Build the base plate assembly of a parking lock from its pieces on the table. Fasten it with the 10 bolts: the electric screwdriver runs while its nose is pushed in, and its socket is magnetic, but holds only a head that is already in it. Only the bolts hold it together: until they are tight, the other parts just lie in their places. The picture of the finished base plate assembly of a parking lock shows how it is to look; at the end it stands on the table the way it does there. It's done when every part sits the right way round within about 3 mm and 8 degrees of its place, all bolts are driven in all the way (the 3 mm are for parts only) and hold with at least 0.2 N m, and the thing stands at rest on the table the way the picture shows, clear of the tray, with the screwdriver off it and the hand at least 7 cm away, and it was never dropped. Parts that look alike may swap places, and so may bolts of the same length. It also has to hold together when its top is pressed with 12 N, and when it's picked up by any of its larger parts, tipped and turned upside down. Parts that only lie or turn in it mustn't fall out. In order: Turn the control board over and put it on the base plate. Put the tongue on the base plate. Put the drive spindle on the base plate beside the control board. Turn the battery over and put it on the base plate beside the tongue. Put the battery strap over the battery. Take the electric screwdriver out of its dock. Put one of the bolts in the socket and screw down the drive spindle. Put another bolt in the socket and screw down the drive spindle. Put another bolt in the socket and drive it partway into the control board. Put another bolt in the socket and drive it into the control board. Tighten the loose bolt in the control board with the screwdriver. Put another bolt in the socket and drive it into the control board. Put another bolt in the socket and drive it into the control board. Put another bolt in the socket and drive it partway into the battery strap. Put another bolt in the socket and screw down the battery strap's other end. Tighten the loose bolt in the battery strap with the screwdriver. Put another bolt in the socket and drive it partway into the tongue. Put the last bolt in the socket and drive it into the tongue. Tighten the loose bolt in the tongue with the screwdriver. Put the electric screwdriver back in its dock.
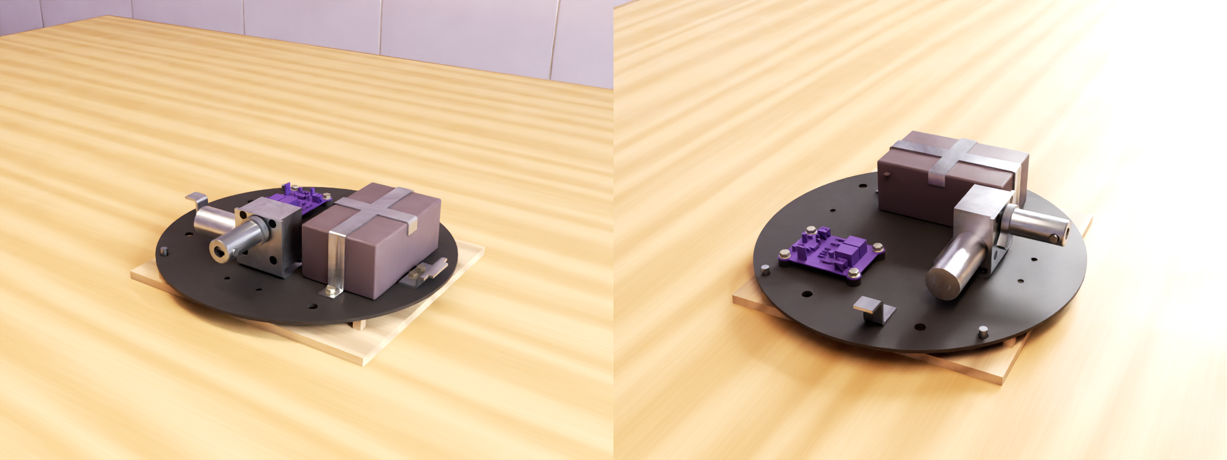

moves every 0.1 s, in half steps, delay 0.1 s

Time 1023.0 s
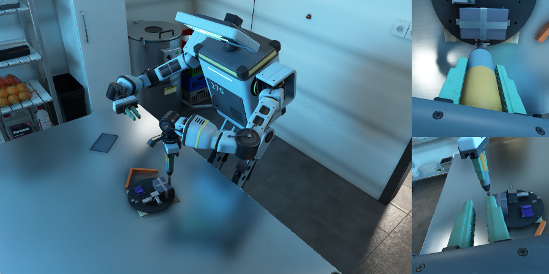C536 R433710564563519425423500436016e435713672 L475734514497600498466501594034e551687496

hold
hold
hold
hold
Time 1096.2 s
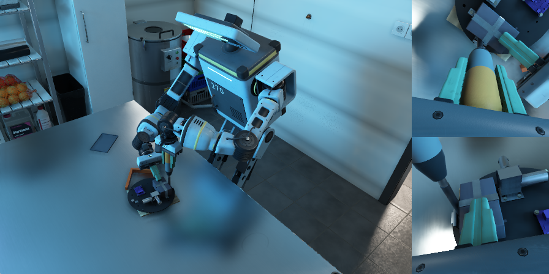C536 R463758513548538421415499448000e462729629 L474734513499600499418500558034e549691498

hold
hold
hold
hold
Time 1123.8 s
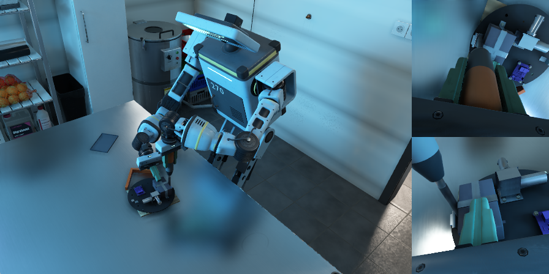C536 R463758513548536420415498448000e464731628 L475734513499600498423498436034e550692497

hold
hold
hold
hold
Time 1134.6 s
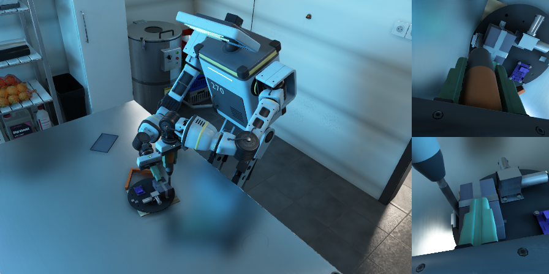C536 R463758513548536420415498448000e464731628 L475734514498600498423498436034e550692497

hold
hold
hold
hold
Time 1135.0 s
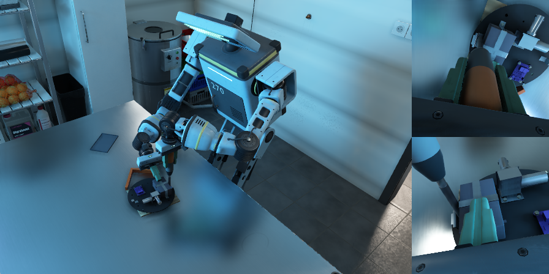C536 R463758513548536420415498448000e464731628 L475734514498600498423498436034e550692497

hold
hold
hold
hold
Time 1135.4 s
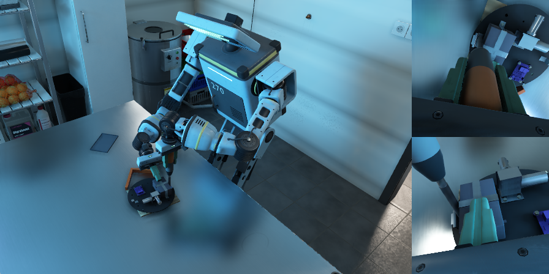C536 R463758513548536420415498448000e464731628 L475734514498600498423498436034e550692497

hold
hold
hold
hold
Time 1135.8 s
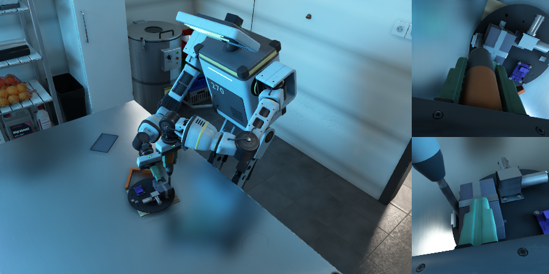C536 R463758513548536420415498448000e464731628 L475734514498600498423498436034e550692497

hold
hold
hold
hold
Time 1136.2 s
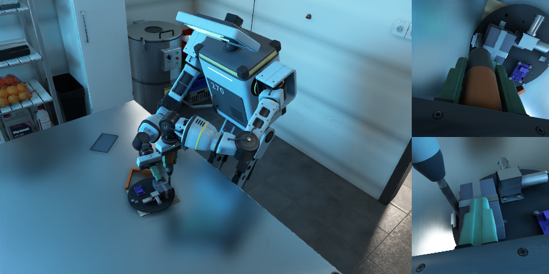C536 R463758513548537420415498448000e464731628 L475734514498600498423498436034e550692497

hold
hold
hold
hold
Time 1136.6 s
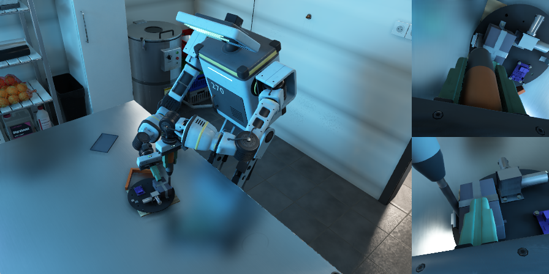C536 R463758513548537420415498448000e464731628 L475734514498600498423498436034e550692497

hold
hold
hold
hold
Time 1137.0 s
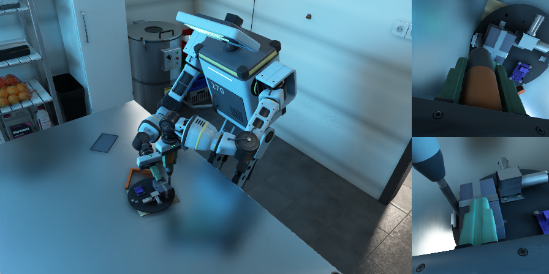C536 R463758513548537420415498448000e464731628 L475734514498600498423498436034e550692497

hold
hold
hold
hold
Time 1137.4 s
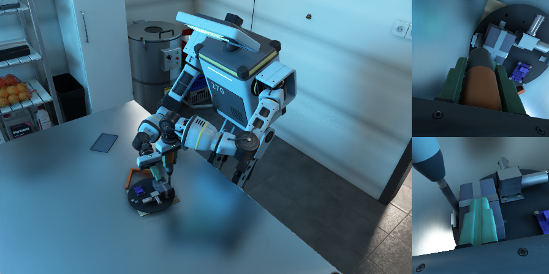C536 R463758513548537420415498448000e464731628 L475734514498600498423498436034e550692497

hold
hold
hold
hold
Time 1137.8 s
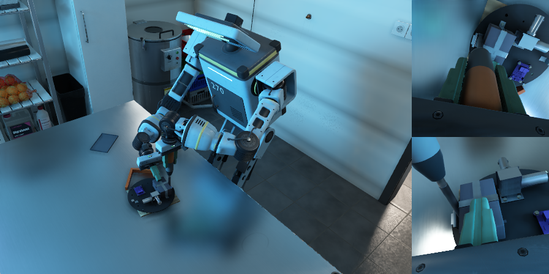C536 R463758513548537420415498448000e464731628 L475734514498600498423498436034e550692497

hold
hold
hold
hold
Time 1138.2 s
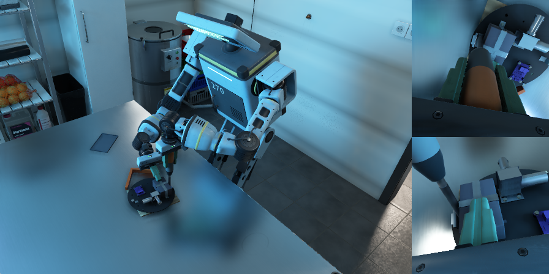C536 R463758513548537420415498448000e464731628 L475734514498600498423498436034e550692497

hold
hold
hold
R501550512
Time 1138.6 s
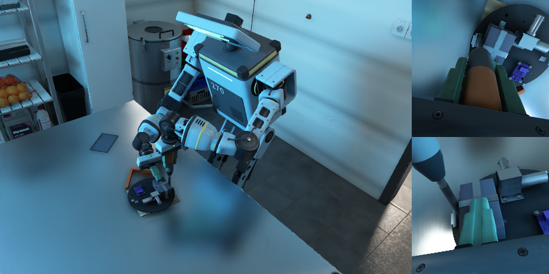C536 R463758513548537420415498448000e464731628 L475734514498600498423498436034e550692497

R500544513 L496506498501500502500
R496536515
R494530515 L499506498500500500500
R492522513
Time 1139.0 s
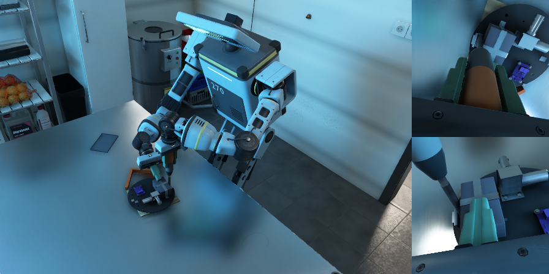C536 R463758514548538421415498448000e464731629 L475734513499600498423498436034e550692497

R492516513
R493510510
R496508508
L502506499500500500500
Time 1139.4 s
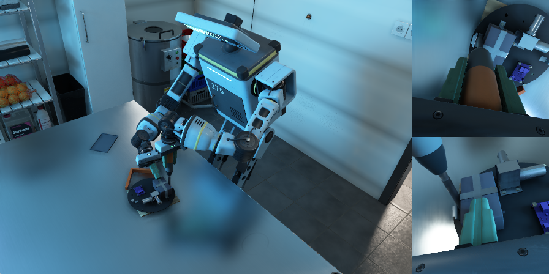C536 R462758516548541422415499448000e462731631 L475734513499600498423498436034e550692497

hold
hold
hold
hold
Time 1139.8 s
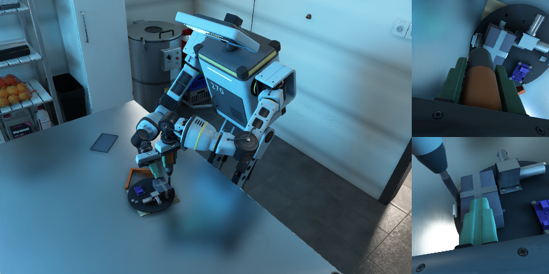C536 R462758516548541422415500448000e462731631 L475734513499600499423498436034e550692497

hold
hold
R501506502500502500526
R507506502499504498500
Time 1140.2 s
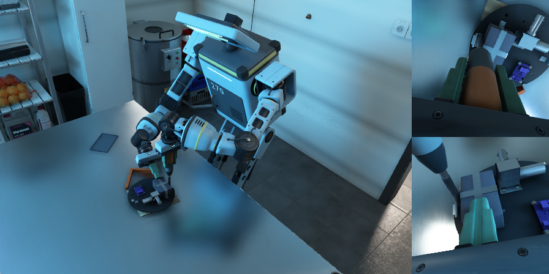C536 R462758516548542422415500448000e462731631 L475734513499600499423498436034e550692497

R512504503496508498500
R520498503492514496500
R525492504489516496500
R529490506489516496500
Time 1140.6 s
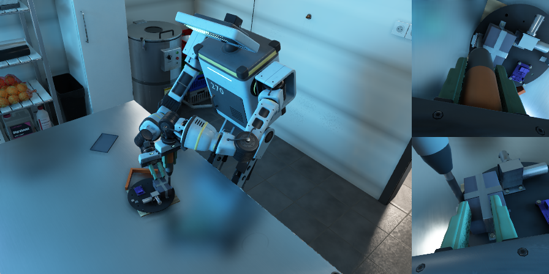C536 R464758517543538418412499453027e465735635 L475734513499600499423498436034e550692497

R528492507488518494500
R526494505486518495500
R522492503489516496500
R517494502492510496500
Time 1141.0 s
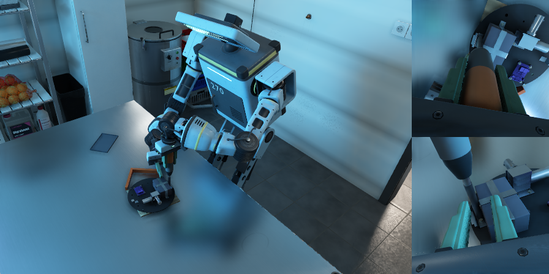C536 R470756518533529410406499465026e472741642 L475734513499600499423498436034e550692497

R511498502495506496500
hold
hold
R500500500
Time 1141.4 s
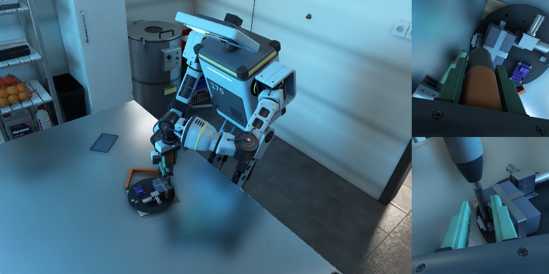C536 R473754519529525407405499470026e476743644 L475734513499600499423498436034e550692497

hold
L500504500
hold
hold
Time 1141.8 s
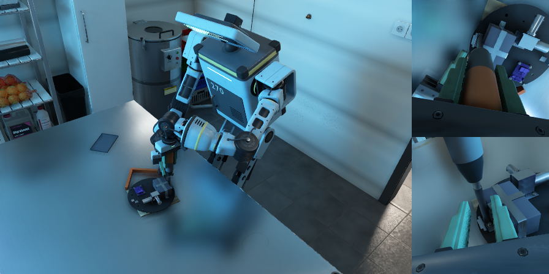C536 R473754519529524407405499470026e476743644 L475734513499600499423498436034e550692497

hold
hold
hold
hold
hold
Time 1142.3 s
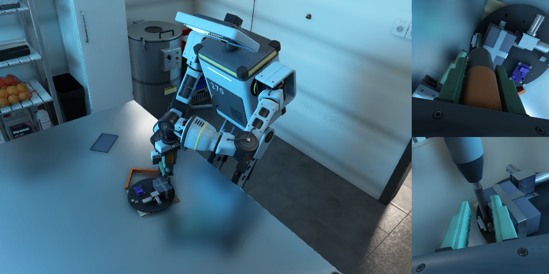C536 R473754519529525407405499470026e476743644 L475734513499600499423498436034e550692497

hold
hold
hold
hold
hold
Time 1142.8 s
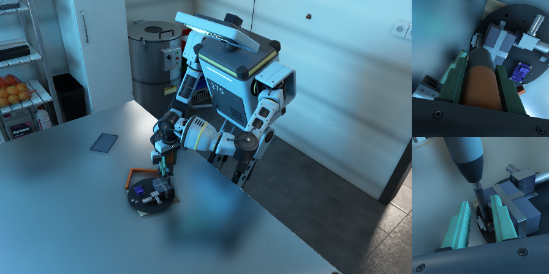C536 R473754519529525407405499470026e476743644 L475734513499600499423498436034e550692497

hold
hold
hold
hold
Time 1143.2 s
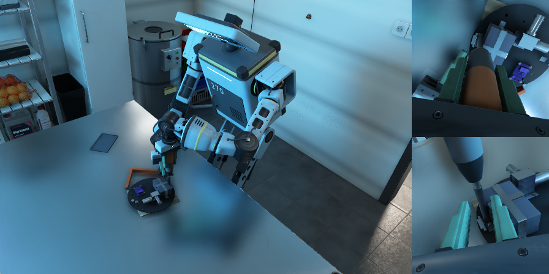C536 R473754519529525407405499470026e476743644 L475734513499600499423498436034e550692497

hold
hold
hold
hold
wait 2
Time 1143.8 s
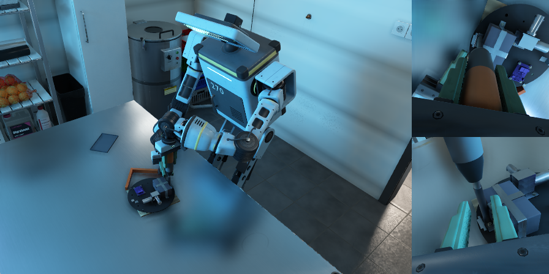C536 R473754519529525407405499470026e476743644 L475734513499600499423498436034e550692497

hold
hold
hold
hold
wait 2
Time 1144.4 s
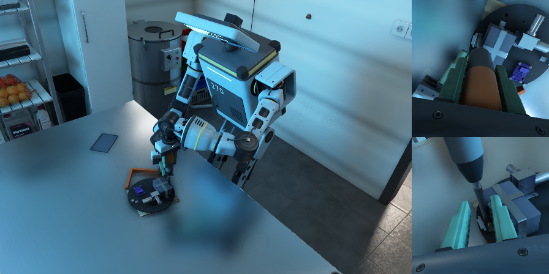C536 R473754519529525407405499470026e476743644 L475734513499600499423498436034e550692497

hold
hold
hold
hold
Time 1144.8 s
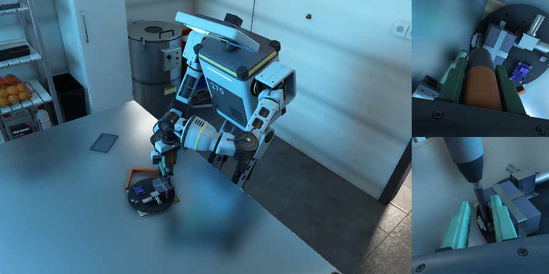C536 R473754519529525407405499470026e476743644 L475734513499600499423498436034e550692497

hold
hold
hold
hold
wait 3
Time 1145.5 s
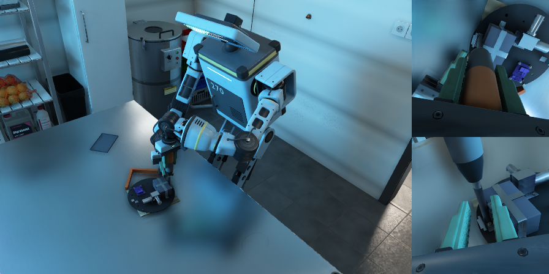C536 R473754519529525407405499470026e476743644 L475734513499600499423498436034e550692497

hold
hold
hold
hold
hold
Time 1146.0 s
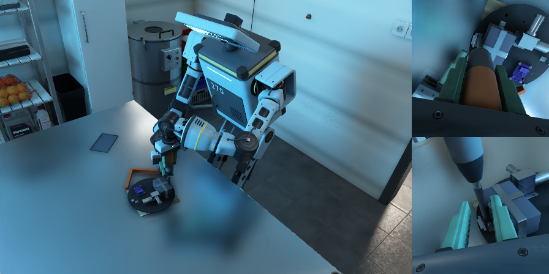C536 R473754519529525407405499470026e476743644 L475734513499600499423498436034e550692497

hold
hold
hold
hold
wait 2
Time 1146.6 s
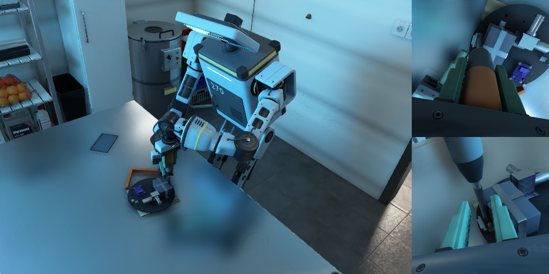C536 R473754519529525407405499470026e476743644 L475734513499600499423498436034e550692497

hold
hold
hold
hold
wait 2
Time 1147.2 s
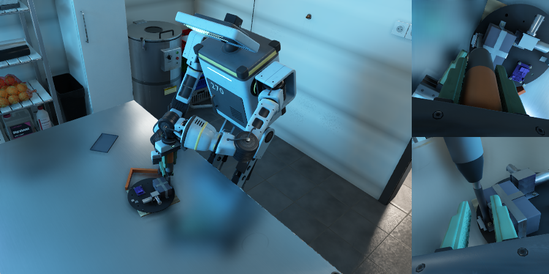C536 R473754519529525407405499470026e476743644 L475734513499600499423498436034e550692497

hold
hold
hold
hold
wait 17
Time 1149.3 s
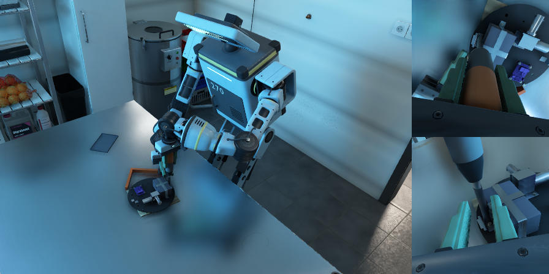C536 R473754519529525407405499470026e476743644 L475734513499600499423498436034e550692497

hold
hold
R500500497
R502502493 L502502499
R505502486498500501500
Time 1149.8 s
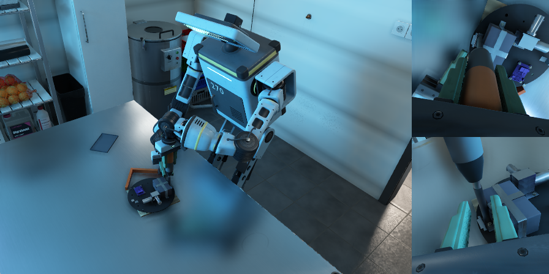C536 R473754518529525407405499470026e476743644 L475734513499600499423498436034e550692497

R506502481 L502500499
R509502478
R509504478
R507504480500500503500
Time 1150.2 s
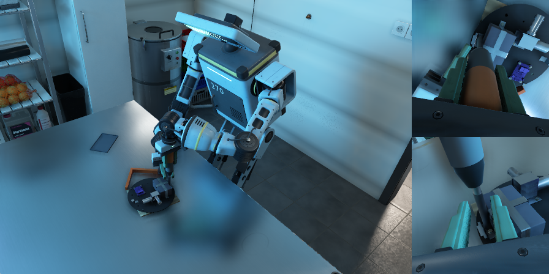C536 R474755515529524407405499470026e477742641 L475734513499600499423498436034e550692497

R505502484
R501502492
R500502497
hold
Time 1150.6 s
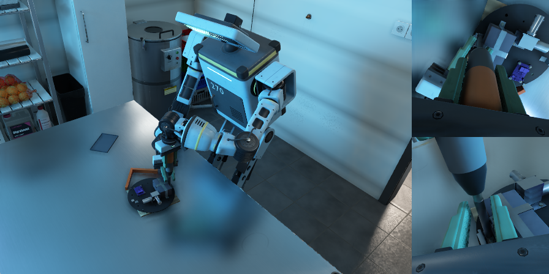C536 R475756511529524407405497470026e478742637 L475734513499600499423498436034e550692497

R500500500500500500474
hold
hold
hold
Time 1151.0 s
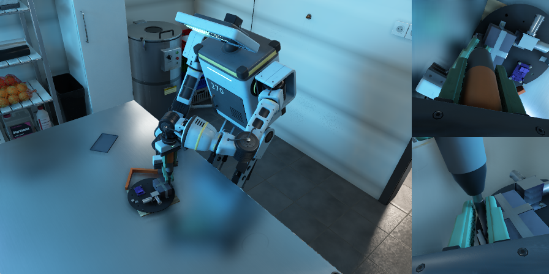C536 R475756511528524407405497470015e478742637 L475734513499600499423498436034e550692497

hold
hold
hold
hold
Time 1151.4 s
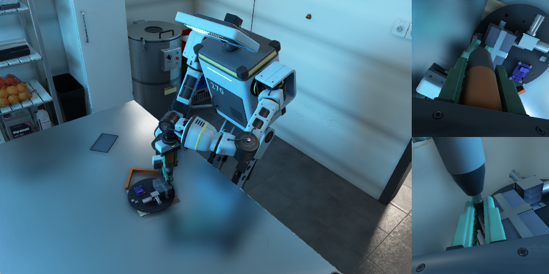C536 R475755511529524407405498470010e478742637 L475734513499600499423498436034e550692497

hold
hold
hold
hold
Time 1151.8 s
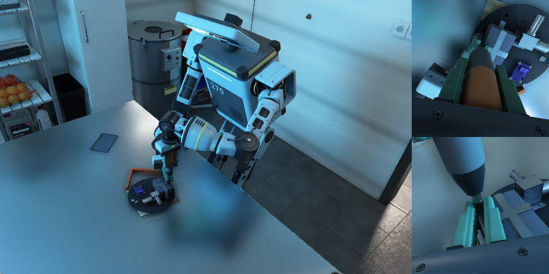C536 R475755511529524407405498470010e478742637 L475734513499600499423498436034e550692497

hold
hold
hold
hold
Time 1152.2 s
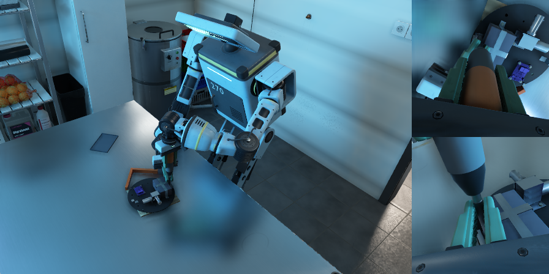C536 R475755511528524407405498470011e478742637 L475734513499600499423498436034e550692497

hold
hold
hold
hold
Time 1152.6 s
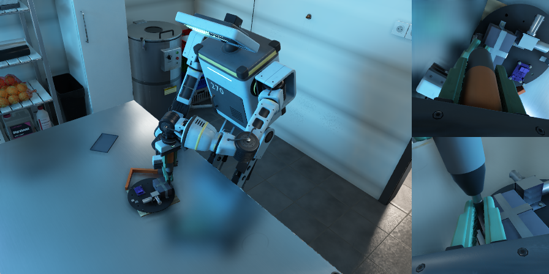C536 R475755511528524407405498470011e478742637 L475734513499600499423498436034e550692497

R501500502500498500500
R501500502500496500500
R501500502500492500500
R501500502500488500500
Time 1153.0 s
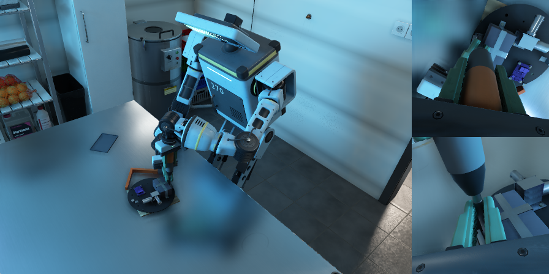C536 R475755511530524408405498469011e477741637 L475734513499600499423498436034e550692497

R501500502500486500500
R501500502500486500500
R501500502500486500500
R501500502501486502500
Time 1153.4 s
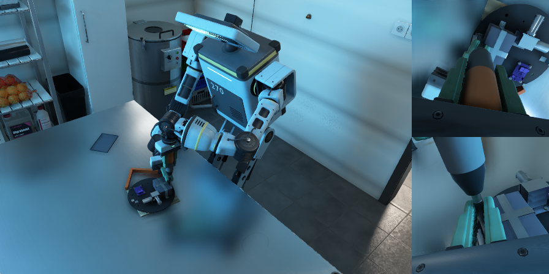C536 R475755511538524411408498460011e475739635 L475734513499600499423498436034e550692497

R501500502501488502500
R501500502501490502500
R501500502500494500500
hold
